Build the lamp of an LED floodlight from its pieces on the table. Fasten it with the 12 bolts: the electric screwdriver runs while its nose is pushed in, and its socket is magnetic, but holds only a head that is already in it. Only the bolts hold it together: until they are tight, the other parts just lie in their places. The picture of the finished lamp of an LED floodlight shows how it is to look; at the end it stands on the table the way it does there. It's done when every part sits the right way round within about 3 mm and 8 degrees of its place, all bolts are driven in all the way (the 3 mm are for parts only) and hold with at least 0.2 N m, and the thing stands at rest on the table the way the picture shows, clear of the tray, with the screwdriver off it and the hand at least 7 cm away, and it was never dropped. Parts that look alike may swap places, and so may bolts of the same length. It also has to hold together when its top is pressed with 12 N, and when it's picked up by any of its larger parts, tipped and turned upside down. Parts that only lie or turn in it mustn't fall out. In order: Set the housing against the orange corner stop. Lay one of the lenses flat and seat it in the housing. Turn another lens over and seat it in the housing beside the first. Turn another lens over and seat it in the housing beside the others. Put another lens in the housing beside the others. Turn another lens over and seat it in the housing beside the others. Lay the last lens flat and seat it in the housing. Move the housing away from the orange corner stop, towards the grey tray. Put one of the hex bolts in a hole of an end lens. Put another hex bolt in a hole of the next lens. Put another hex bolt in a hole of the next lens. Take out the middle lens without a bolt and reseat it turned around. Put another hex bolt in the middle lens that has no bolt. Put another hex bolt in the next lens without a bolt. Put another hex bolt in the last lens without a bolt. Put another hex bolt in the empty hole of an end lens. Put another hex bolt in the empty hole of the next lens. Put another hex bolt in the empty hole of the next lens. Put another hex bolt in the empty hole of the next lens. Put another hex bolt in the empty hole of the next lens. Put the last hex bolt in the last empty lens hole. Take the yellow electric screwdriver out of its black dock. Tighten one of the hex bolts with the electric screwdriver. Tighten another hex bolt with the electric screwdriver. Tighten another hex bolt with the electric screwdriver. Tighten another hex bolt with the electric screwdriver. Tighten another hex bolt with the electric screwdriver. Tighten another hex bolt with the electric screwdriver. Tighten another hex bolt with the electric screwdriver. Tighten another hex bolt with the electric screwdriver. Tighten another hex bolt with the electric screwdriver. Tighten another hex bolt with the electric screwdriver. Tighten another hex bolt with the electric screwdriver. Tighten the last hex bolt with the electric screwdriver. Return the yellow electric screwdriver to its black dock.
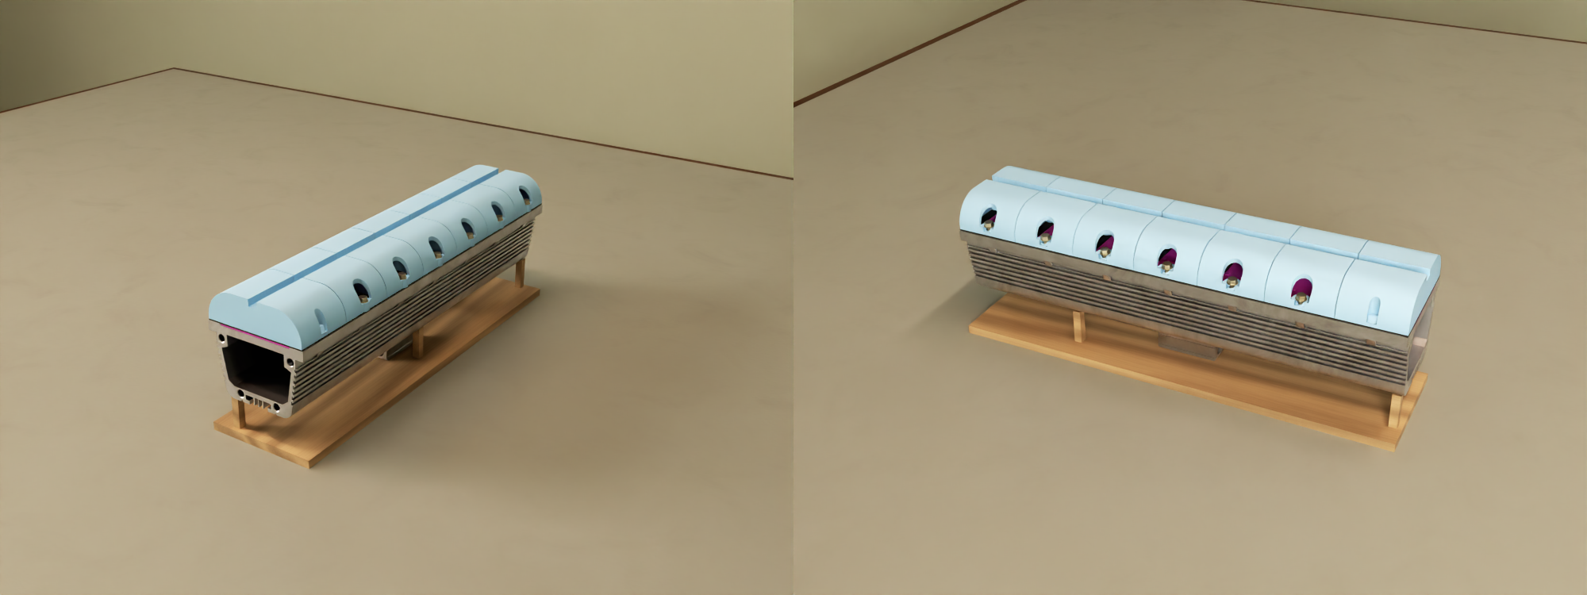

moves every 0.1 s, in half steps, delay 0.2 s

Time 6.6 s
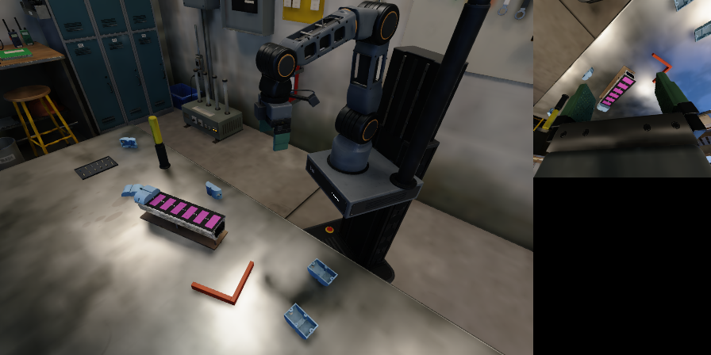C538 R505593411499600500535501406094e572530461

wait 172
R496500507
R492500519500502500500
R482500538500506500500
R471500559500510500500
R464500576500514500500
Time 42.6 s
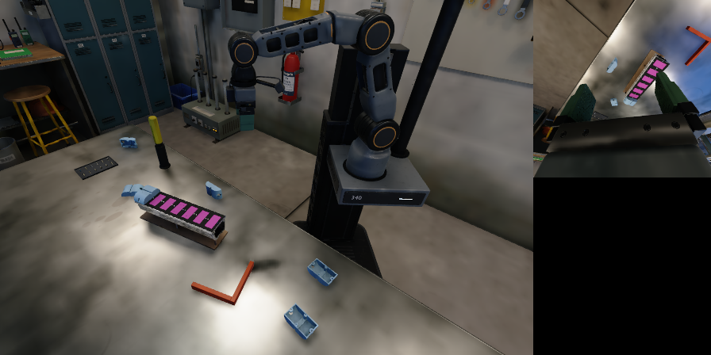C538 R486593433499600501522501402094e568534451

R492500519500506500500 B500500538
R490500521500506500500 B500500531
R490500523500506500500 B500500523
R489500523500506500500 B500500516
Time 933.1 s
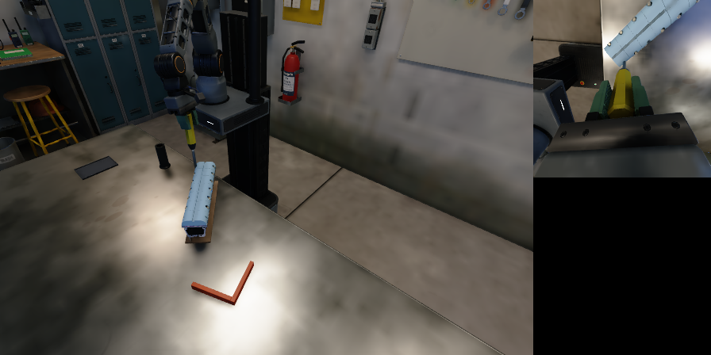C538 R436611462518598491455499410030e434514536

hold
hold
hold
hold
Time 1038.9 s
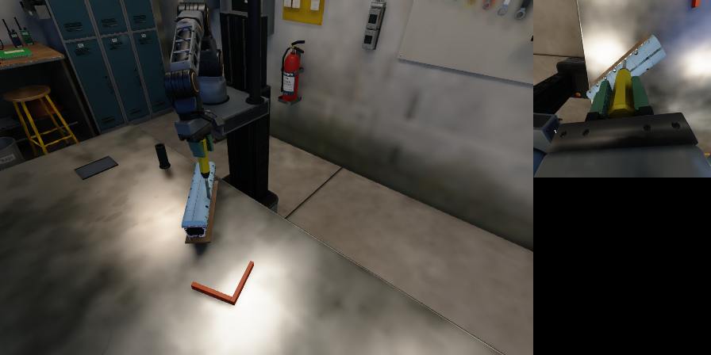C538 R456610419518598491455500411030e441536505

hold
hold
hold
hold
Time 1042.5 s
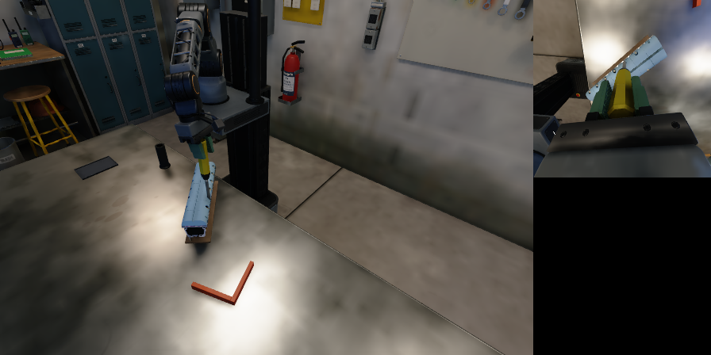C538 R456612419518598490455499410030e441537504

R500516500
hold
R501514498
hold
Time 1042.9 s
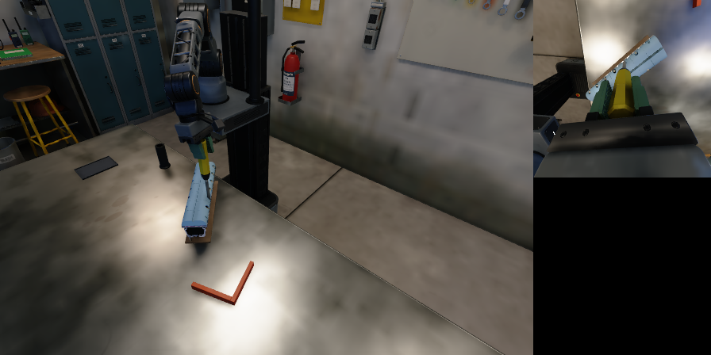C538 R456612419518598490455499410030e441537504

R500514500
R500514500
hold
hold
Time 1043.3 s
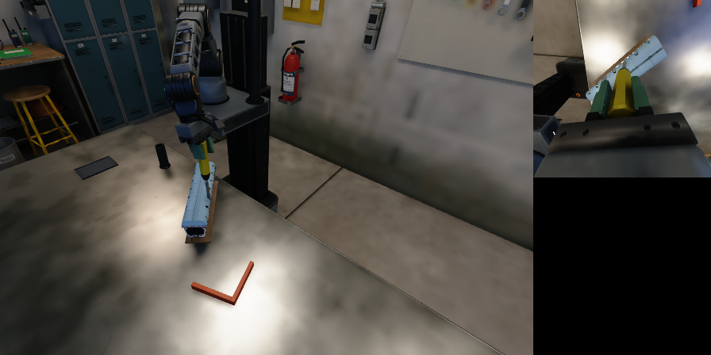C538 R456612419518598490455499410030e441537504

R500514500
hold
R500516500
hold
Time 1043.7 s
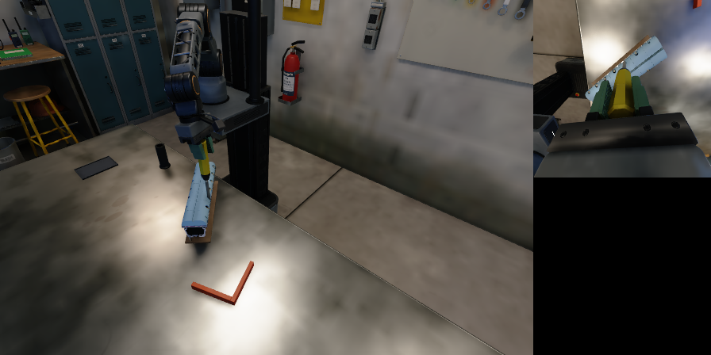C538 R456612419518598491456499410030e441537504

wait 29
R500508500
R500498500
R502482501
R501470506
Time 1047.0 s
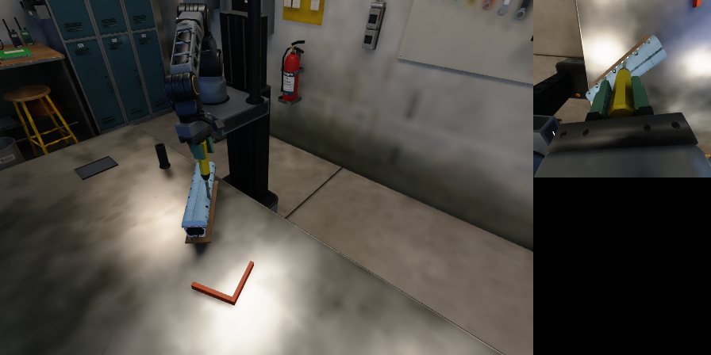C538 R456612419518598491455499410030e441537504

R500464522
R495478547
R496496553
R497502541
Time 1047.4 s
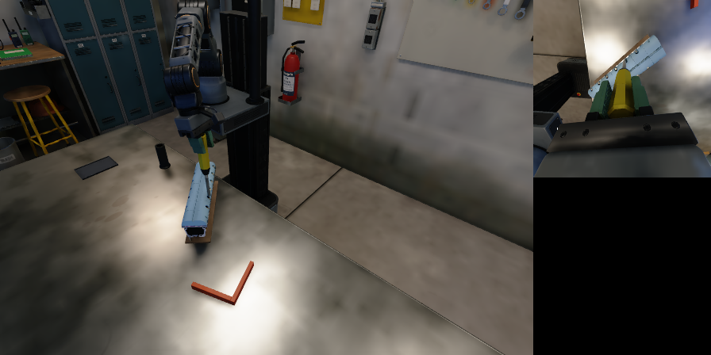C538 R456606423518598490455499411030e441531510

R499502523
R499500509
hold
hold
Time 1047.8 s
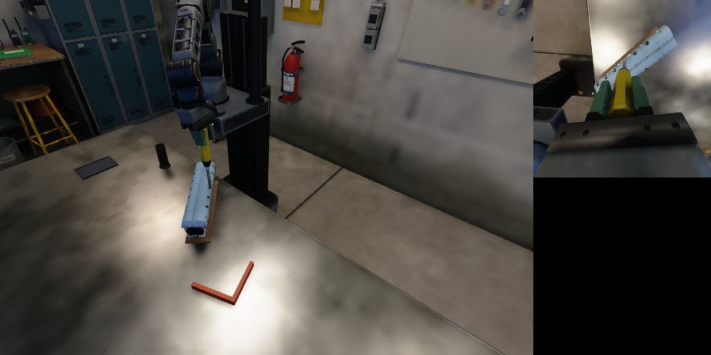C538 R455607430518598490455499410030e440527514

hold
R499498502
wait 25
R500500500
R500504500
R497508501
R497510501
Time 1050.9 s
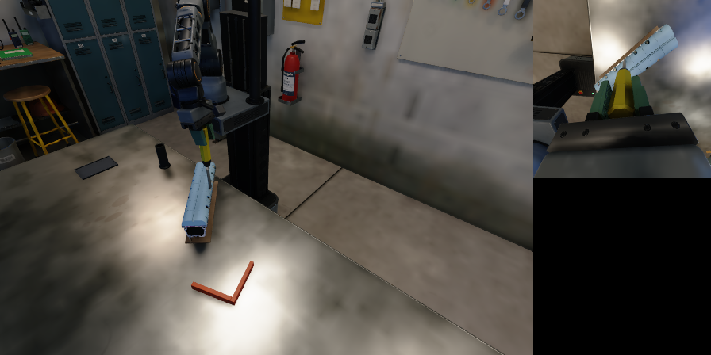C538 R455607430518598490455499410030e440527513

R499508502
R500506500
R500508500
R500510500
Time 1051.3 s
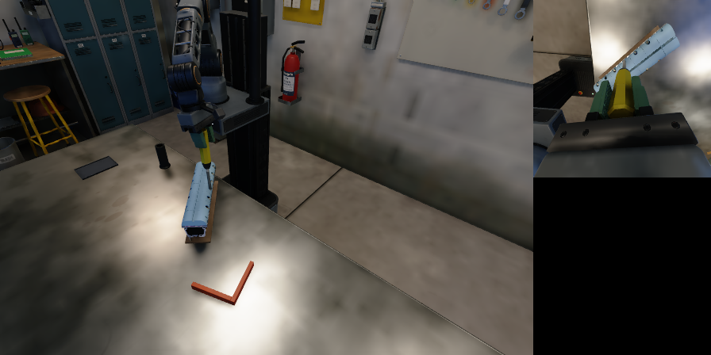C538 R455609430518598490455499411030e440528513

R500512500
hold
hold
hold
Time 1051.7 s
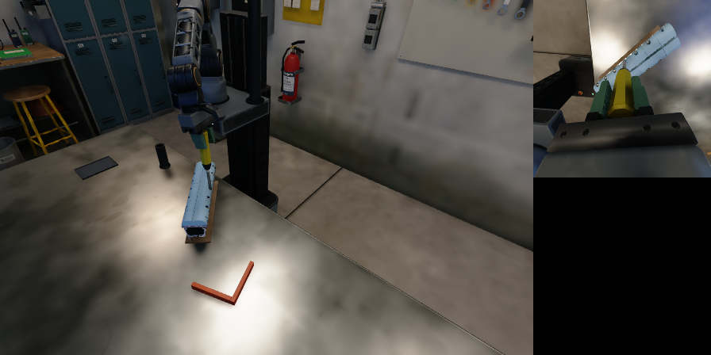C538 R455610430518598491455500411030e440528513

hold
hold
hold
hold
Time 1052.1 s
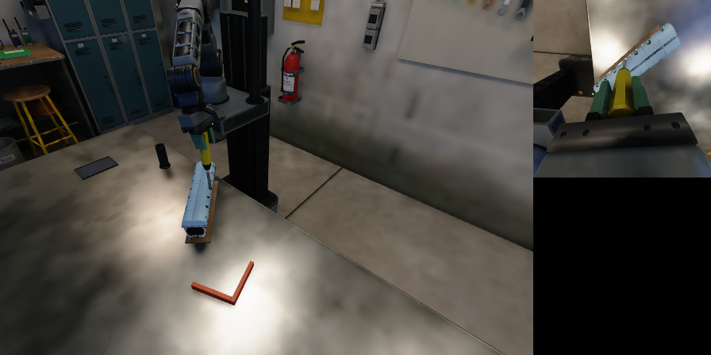C538 R455610430518598491455500410030e440528513

hold
hold
hold
hold
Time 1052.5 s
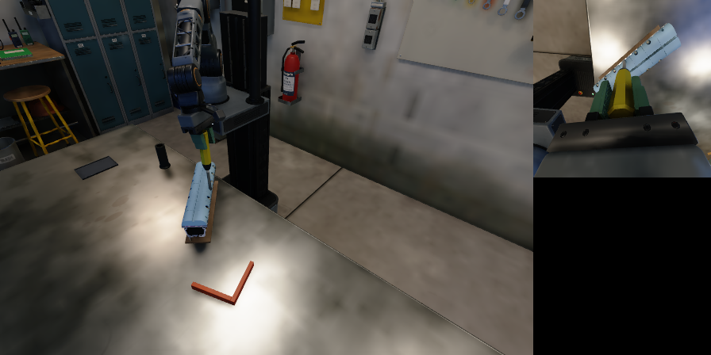C538 R455610430518598491455500411030e440528513

hold
hold
hold
hold
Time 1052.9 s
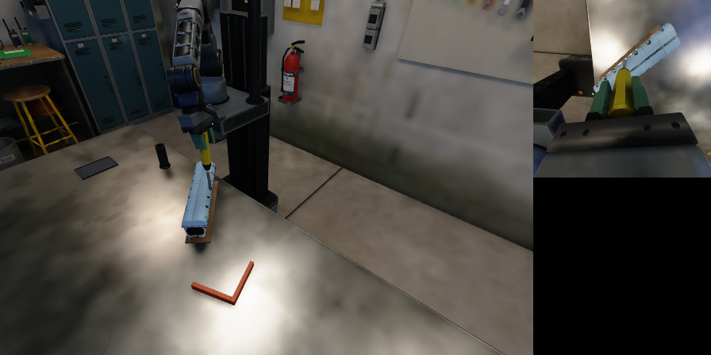C538 R455610430518598491455500411030e440528513

hold
hold
hold
hold
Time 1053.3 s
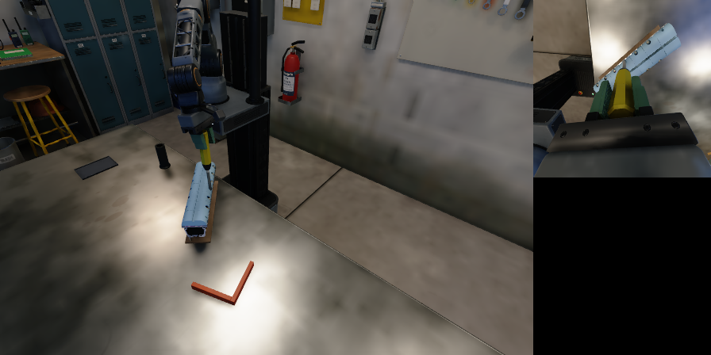C538 R455610430518598491455500411030e440528513

hold
hold
hold
hold
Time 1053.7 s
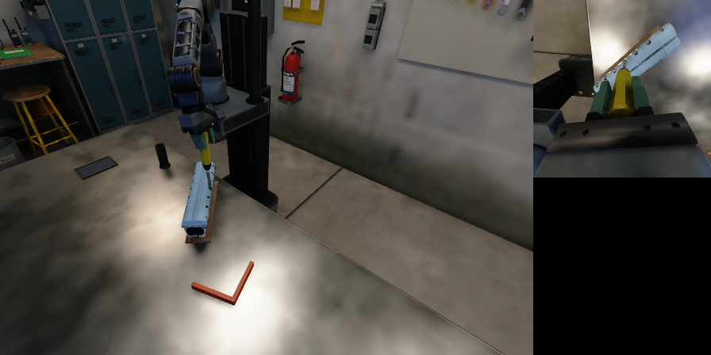C538 R455610430518598491455500411030e440528513

hold
hold
hold
hold
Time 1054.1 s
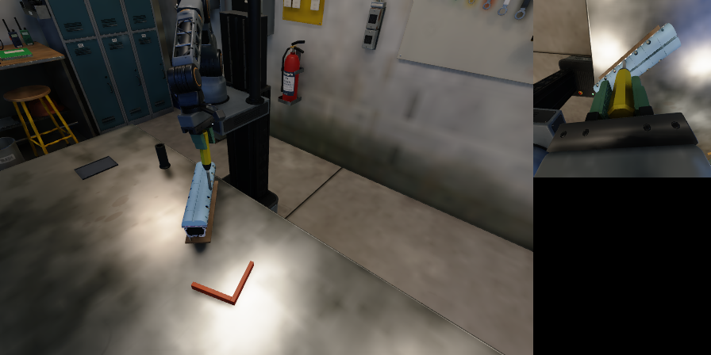C538 R455610430518598491455500411030e440528513

hold
hold
R500506500
R500510500
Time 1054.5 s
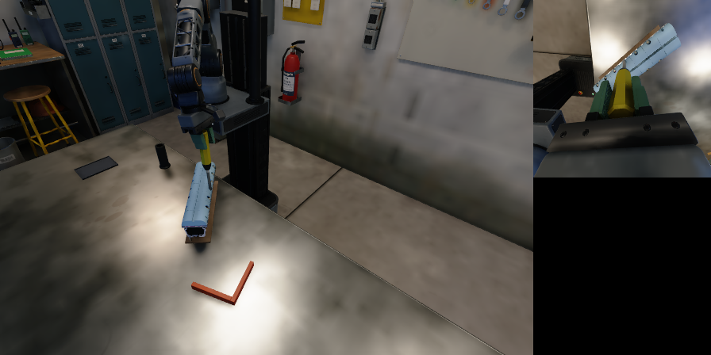C538 R455610430518598491455500411030e440528513

hold
R500510500
R500510500
R500512500
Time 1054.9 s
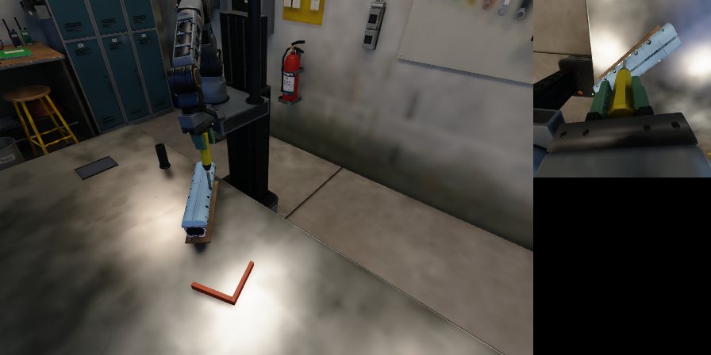C538 R455611430518598491455500410030e440528512

hold
R500512500
hold
hold
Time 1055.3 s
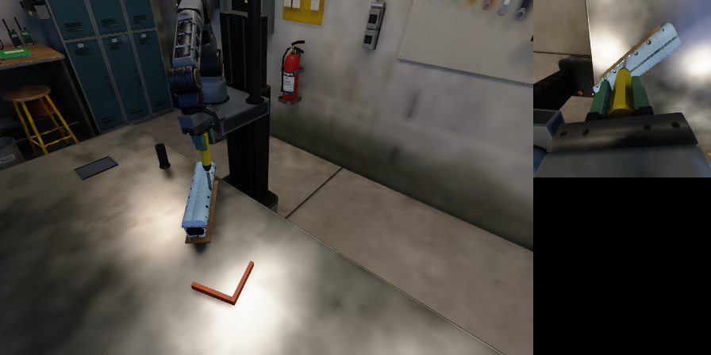C538 R455611430518598491455499410030e440528512

R498512499
hold
R500514500
hold
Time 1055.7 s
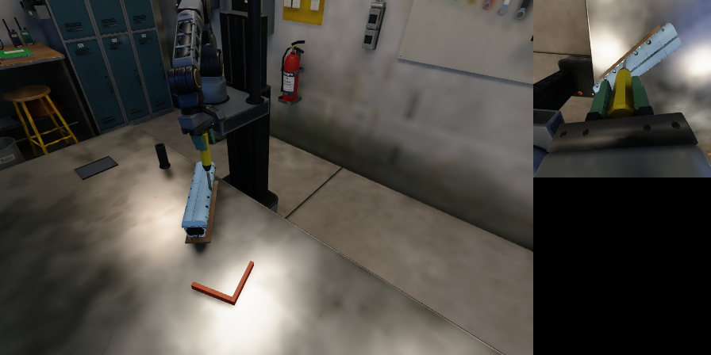C538 R455611430518598491455500410030e440528512

hold
hold
hold
hold
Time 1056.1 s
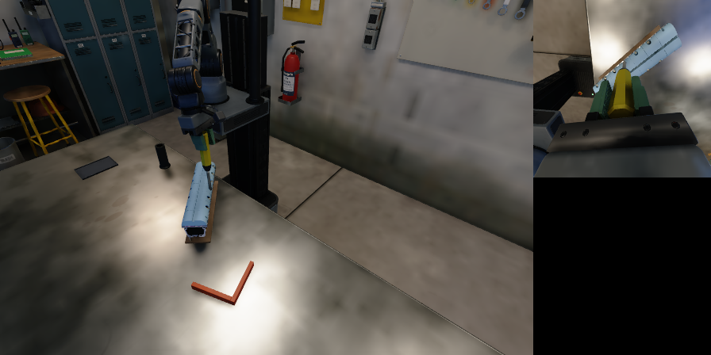C538 R455611430518598491455500410030e440528512

hold
hold
hold
R500512500
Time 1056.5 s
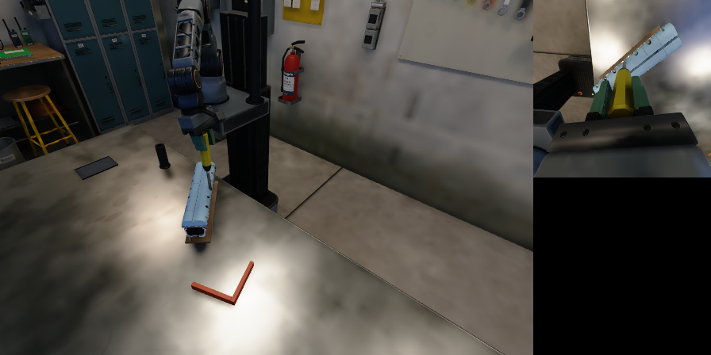C538 R455612430518598491455500410030e440528512

hold
R500514500
hold
hold
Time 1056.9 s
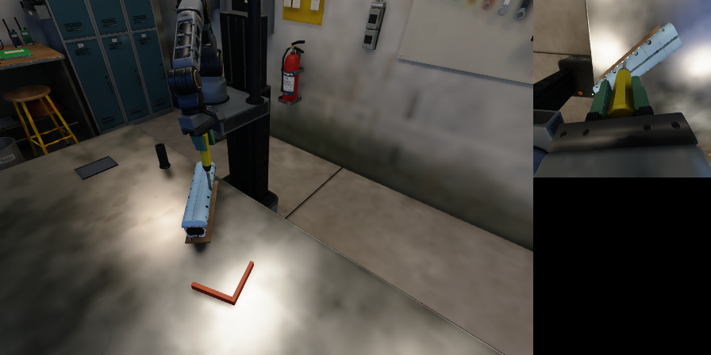C538 R455612430518598491455500410030e440528512

hold
hold
hold
hold
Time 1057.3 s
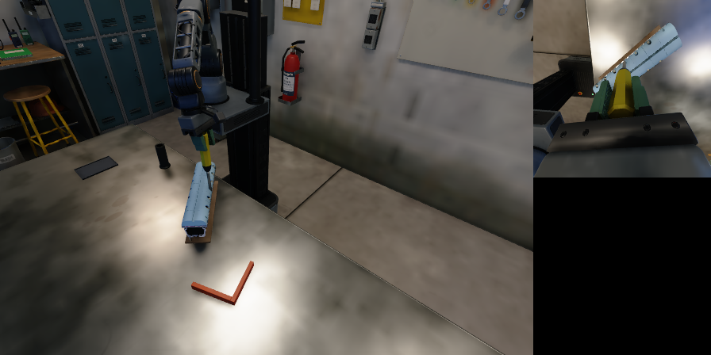C538 R455612430518598491455500410030e440529512

hold
hold
hold
hold
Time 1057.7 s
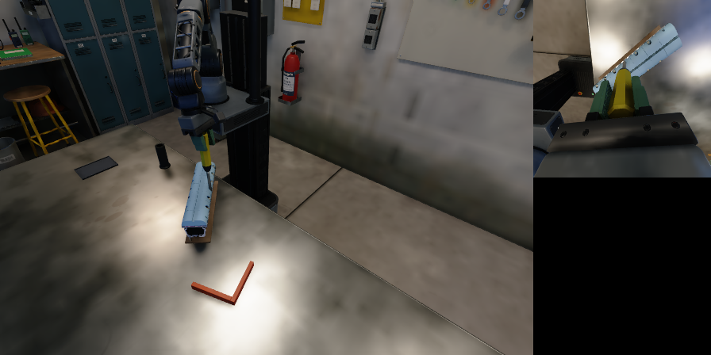C538 R455612430518598491455500410030e440529512

hold
hold
hold
hold
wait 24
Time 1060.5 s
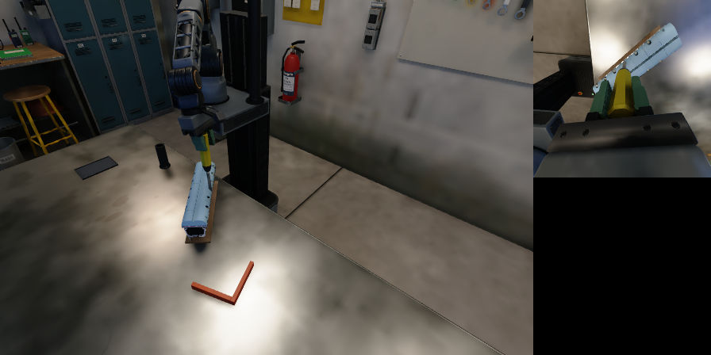C538 R455612430518598490455500410030e440528512

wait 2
R500508500
R500496500
R500482500
R499470504
R498462518
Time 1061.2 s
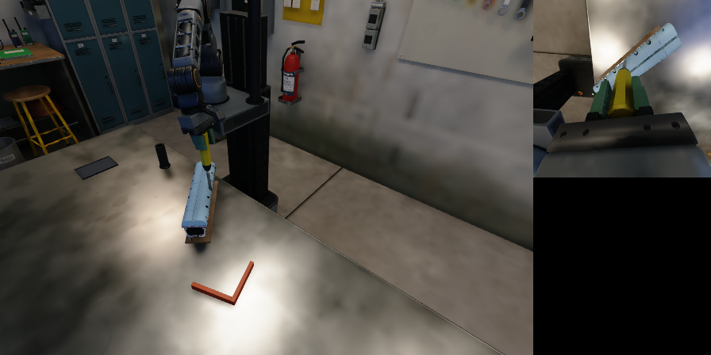C538 R455611430518598491455500410030e440528513

R496478545
R497496555
R500502543
R499502526
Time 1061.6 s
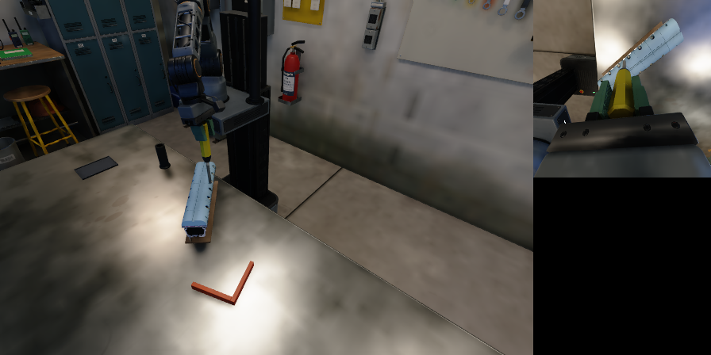C538 R454606438518598490455499411030e440522520

hold
hold
R500500500
hold
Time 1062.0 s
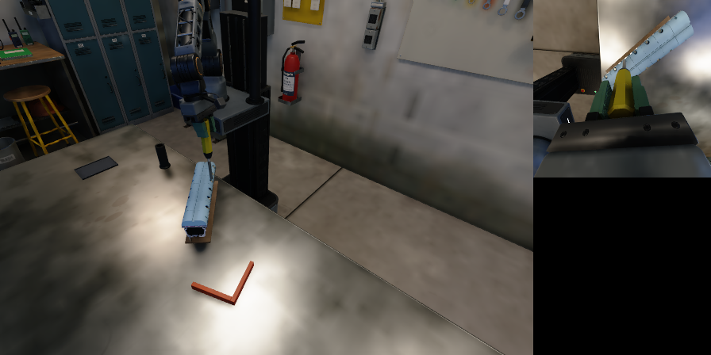C538 R454607441518598490455499410030e440521522

hold
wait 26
R499504502
R499510502
R497512501
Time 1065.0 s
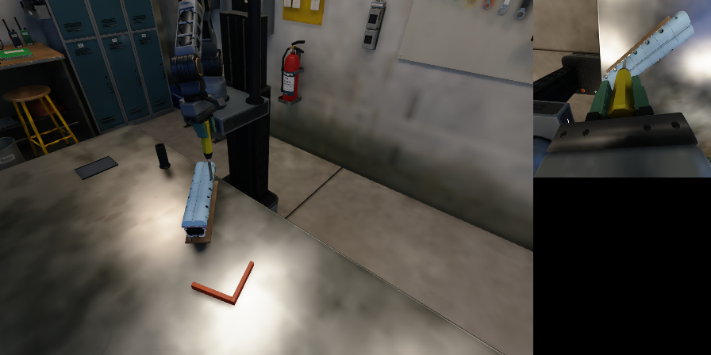C538 R454607441518598490455499410030e440521522

R498508499
R500506500
R500508500
R500512500
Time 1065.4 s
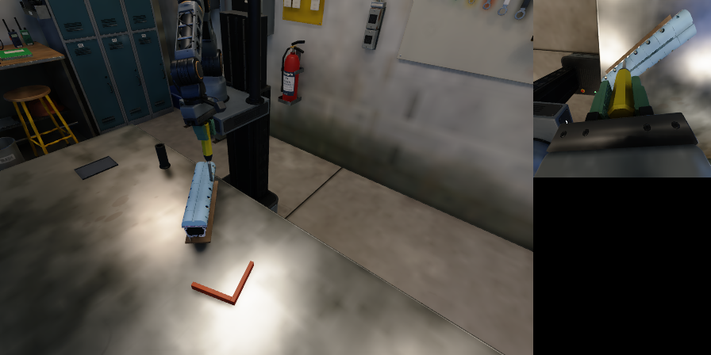C538 R454609441518598491455500410030e440521521

R500512500
R500510500
hold
hold
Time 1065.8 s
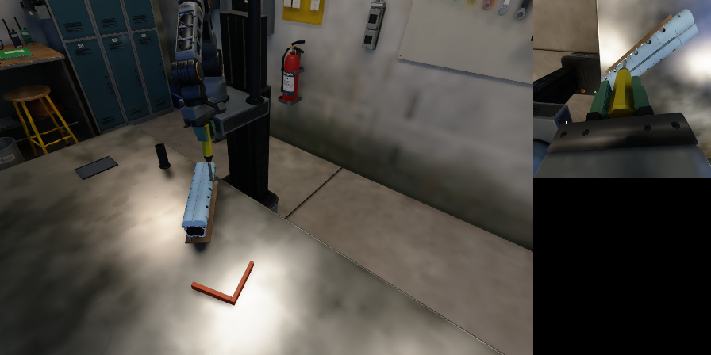C538 R454610441518598491455500410030e440522521

hold
hold
hold
hold
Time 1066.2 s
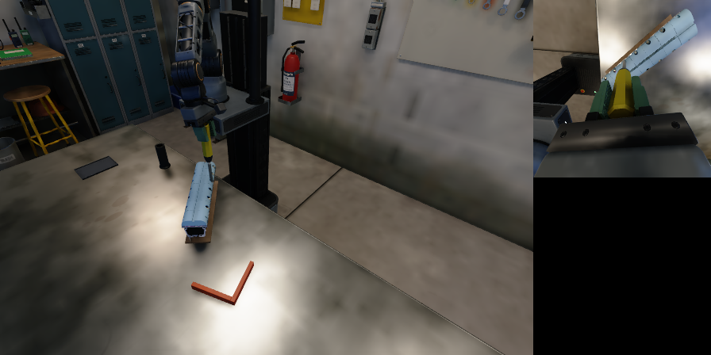C538 R454610441518598491455500410030e440522521

hold
hold
hold
hold
